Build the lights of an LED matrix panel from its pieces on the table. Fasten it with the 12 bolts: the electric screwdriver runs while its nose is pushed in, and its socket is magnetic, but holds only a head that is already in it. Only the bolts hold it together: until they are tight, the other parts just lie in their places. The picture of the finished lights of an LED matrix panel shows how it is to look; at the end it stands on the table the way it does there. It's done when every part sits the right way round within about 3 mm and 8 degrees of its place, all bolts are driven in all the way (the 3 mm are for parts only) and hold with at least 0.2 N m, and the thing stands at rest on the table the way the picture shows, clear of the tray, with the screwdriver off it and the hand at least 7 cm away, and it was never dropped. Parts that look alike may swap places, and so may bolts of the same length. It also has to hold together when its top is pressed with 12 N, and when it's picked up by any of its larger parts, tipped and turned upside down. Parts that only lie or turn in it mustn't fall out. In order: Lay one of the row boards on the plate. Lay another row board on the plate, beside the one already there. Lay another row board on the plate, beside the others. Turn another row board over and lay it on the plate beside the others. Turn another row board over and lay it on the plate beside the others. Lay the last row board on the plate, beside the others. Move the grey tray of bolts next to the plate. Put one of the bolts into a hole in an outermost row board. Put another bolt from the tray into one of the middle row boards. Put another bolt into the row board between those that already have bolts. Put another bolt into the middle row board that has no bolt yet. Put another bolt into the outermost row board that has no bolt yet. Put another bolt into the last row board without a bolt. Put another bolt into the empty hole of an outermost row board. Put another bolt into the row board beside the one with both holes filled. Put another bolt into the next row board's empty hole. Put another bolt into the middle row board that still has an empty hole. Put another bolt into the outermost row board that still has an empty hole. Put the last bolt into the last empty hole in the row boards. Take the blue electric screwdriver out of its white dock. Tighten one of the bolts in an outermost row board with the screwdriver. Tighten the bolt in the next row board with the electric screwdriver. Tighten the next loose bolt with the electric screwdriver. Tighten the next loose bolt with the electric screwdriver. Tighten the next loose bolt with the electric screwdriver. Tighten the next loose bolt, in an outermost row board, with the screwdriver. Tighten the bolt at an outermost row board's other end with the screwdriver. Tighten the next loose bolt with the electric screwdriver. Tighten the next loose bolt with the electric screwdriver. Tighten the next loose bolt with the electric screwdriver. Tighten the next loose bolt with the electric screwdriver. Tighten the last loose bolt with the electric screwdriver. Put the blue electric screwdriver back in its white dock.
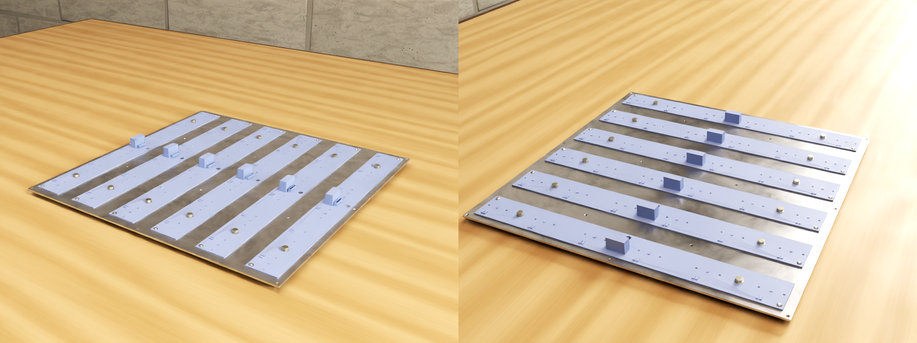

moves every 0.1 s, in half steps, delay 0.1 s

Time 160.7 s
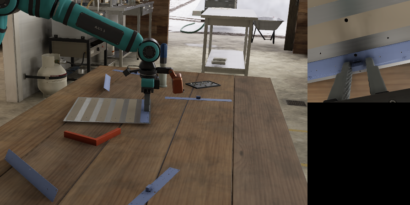C517 R496627636499600500500500600024

R497496501501500498505
R497494501
R497484501
R497466501
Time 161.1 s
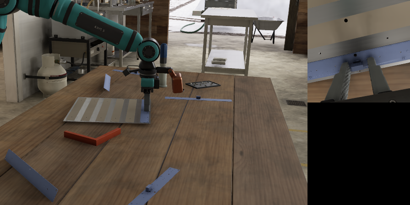C517 R496627636499600501500499600030

R499450502500498500500
R505448504500494500500
R515456512500486500504
R528472528500476500500
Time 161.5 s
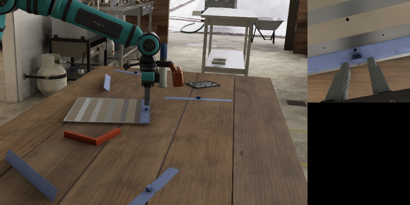C517 R497620636499600501498499600030

R540486543500468500500
R548492554500460500500
R553494558500456500500
R554492556500454500500
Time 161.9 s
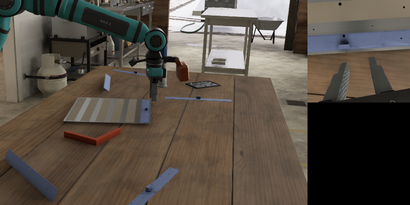C517 R502618642499600501483499599034

R556494557500454500500
R558494556500452500500
R560494556502452501504
R560494556502452501500
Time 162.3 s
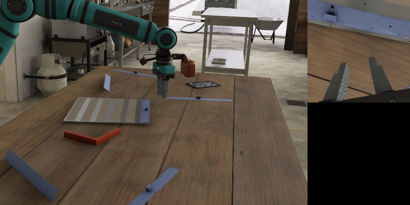C517 R512617651499600500458499591034

R561494555502454501500
R557494553500454500500
R556494555501454498500
R556494557501452498500
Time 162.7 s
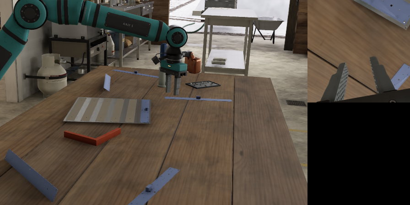C517 R523617661498600500433499574038

R559496558501452498500
R559498558500454500500
R559500560500454500500
R557498560500454500500
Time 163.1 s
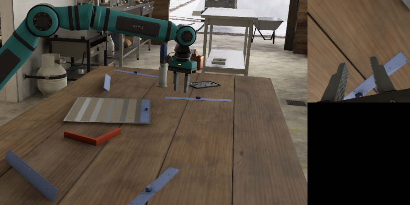C517 R532616671499600500416499554038

R558496558500452500504
R558494558500452500500
R558494556500454500500
R554496554500456500500
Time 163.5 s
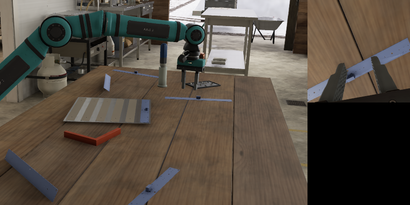C517 R541616679498600499405499532042

R548504548500460500500
R537520537502466501500
R524530526503476499503
R515532512
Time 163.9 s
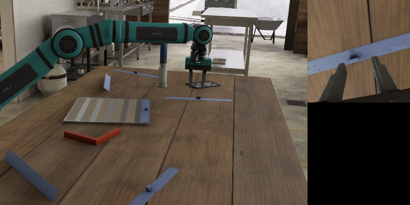C517 R549617687499600499400499509042

R507524505500494500495
hold
hold
hold
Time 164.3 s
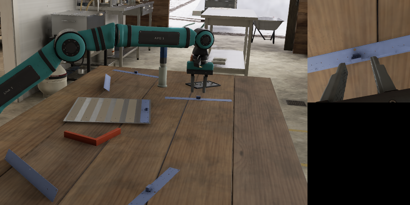C517 R552622689498600499400498503039

hold
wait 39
R498500499501500498500
R500502500501500498503
R502508501
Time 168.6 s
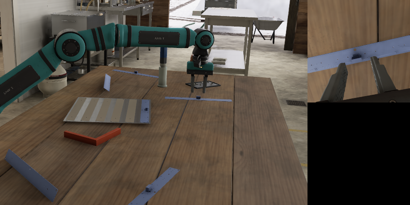C517 R552622689499600499400499503039

R504514501501500498488
R504522501
R500524500500500500490
R498522499
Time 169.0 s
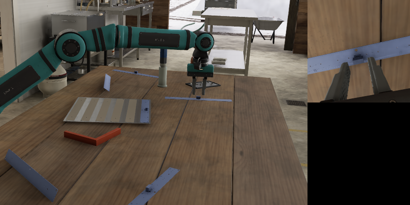C517 R552625690499600499400499503029

R498516499
R499508497
hold
R499500497
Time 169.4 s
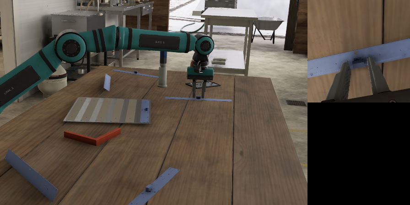C517 R552628690499600499400499503029

R498498499501500498471
hold
hold
hold
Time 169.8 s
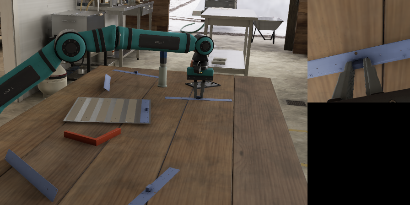C517 R552629690500600499400500503017

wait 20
R499488497
R499478497
R498454495
R496434494500502500500
R487434489500506500500
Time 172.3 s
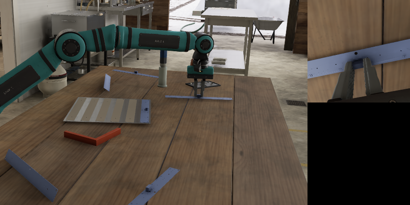C517 R553627690500600500400500503017

R475452480500514500500
R454474468500526500500
R438488455500536500500
R426492447500542500500
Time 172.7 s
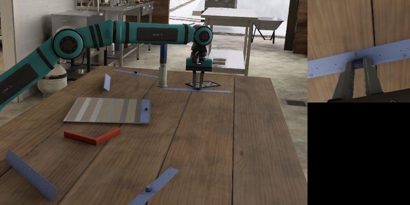C517 R550618687500600499401500510017

R425492442500546500500
R424494440500548500500
R421496437500548500500
R419496438500548500500
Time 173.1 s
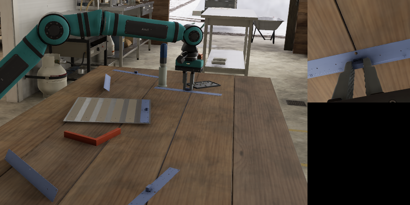C517 R538617679500600499406500534017

R416494439500548500500
R418496440500548500500
R420496438500550500500
R421496437500550500500
